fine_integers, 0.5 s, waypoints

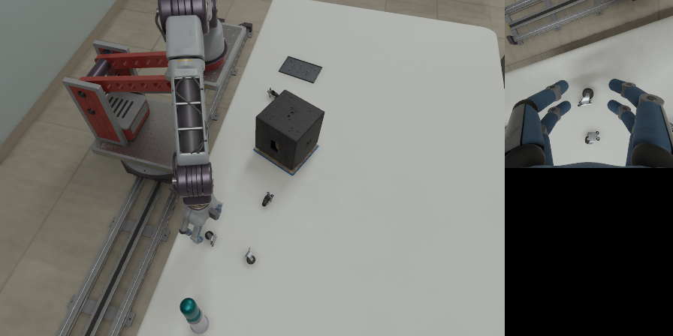R 529 -635 63, -6 1 -100, 25 97 -1, 59, tips 18 -38 147, 18 38 147, -18 38 146, -18 -38 147. Base. Camera 780 -999 1001, -15 52 -84, 96 28 0
52863,-63510,6254,-3938,-30583,-5,5950,1847,-3772,14661,1842,3778,14655,-1842,3785,14635,-1842,-3787,14661,0,0,0

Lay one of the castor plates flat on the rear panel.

52812,-64148,2097,-1651,-30823,-1,3261,1847,-2172,14419,1842,1822,14365,-1842,1861,14345,-1842,-1832,14371,0,2,0
